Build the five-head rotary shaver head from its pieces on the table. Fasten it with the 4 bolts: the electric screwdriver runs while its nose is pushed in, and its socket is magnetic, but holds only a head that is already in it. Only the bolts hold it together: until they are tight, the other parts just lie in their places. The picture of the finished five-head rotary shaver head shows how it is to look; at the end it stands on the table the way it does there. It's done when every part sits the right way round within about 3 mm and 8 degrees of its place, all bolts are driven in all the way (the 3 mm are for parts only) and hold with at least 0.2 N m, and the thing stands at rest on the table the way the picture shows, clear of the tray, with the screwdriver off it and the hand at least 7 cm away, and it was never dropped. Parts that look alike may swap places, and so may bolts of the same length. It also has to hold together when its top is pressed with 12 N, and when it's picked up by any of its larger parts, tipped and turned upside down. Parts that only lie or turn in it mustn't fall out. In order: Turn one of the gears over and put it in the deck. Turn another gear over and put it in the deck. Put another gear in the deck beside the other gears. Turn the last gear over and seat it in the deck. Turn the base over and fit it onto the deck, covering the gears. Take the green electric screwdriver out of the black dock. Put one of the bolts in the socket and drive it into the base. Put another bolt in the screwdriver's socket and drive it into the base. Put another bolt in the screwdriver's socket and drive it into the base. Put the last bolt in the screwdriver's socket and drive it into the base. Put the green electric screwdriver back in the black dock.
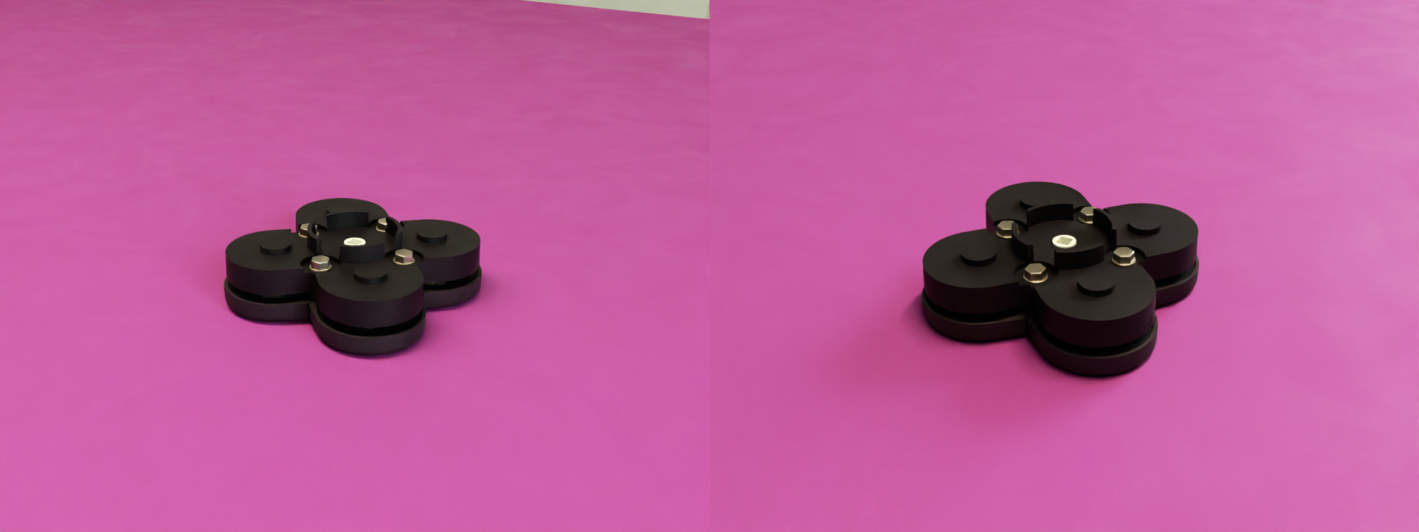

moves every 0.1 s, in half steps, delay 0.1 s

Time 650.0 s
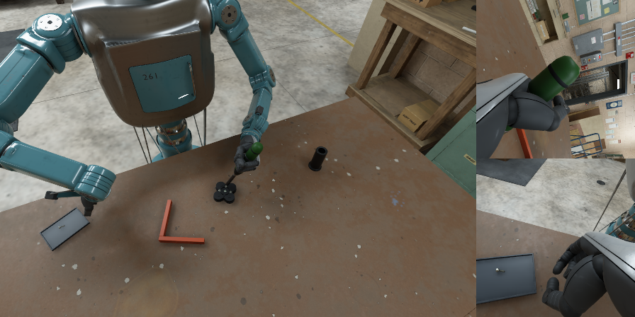C552 R393673334465587466472525593001t517535607i519558608m506543574e358605349 L499638353428467439449466579000t535436602i520462567m505462566e530653472

R455492478526476509500e506464491
R455494478528478505500t500501500e505470494 Li502492491
R455494478531480503500t500499500e502476496
R460502482530484498500t500500499i500499499
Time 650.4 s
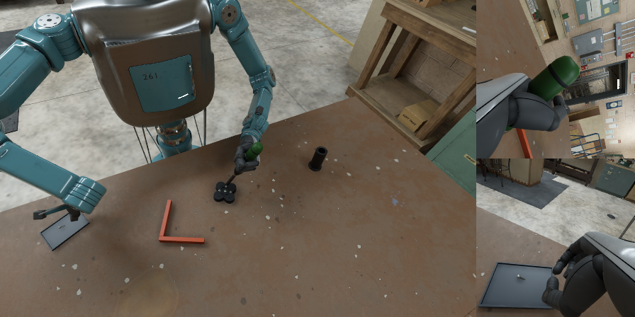C552 R384672330465591477454505589000t518536607i519558608m506543574e359598348 L499638353428467439449466579000t535436602i520462567m505462566e530652472

R468514486527486496500t500503498i500497498m500500498
R479530491517492496500t501505497i501494497m500500497
R489544495506496498500t501508496i502493497m500500497
R496536498i501494498m500500497 Li501492491
